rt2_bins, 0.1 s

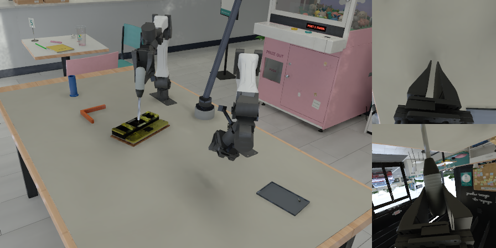R 375 45 268, 66 65 -37, -71 71 -3, 37. L 286 402 111, 26 -46 -85, -85 31 -43, 12. Camera 965 1171 723, -52 -72 -45, -82 58 3

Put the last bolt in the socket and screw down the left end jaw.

0 141 121 123 124 133 123 163 125 145 124 137 128 126 213
